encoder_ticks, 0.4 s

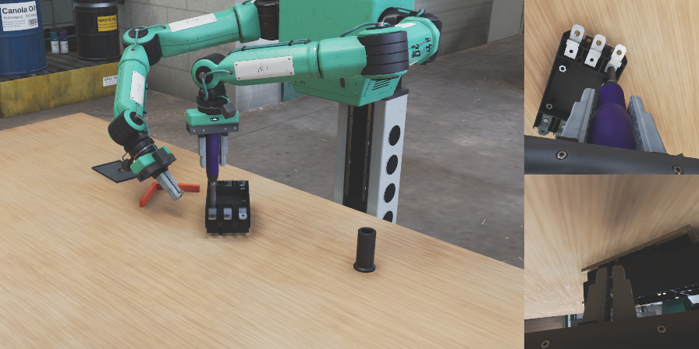R joints 78 34 -103 80 -49 52 -82, 616 -74 823, -18 67 -72, -96 -26 -1, 4. L joints 96 23 -103 90 95 -80 126, 616 62 947, 1 0 -100, 87 -50 1, 35. Torso joints 625. Camera 1588 1117 1479, -68 -63 -37, -68 73 1
2938,2434,873,2956,1486,2637,1117,4,3141,2309,881,3073,3132,1142,3483,35,625

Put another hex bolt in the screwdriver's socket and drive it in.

2938,2433,874,2954,1487,2638,1116,0,3134,2307,877,3072,3128,1145,3483,0,625
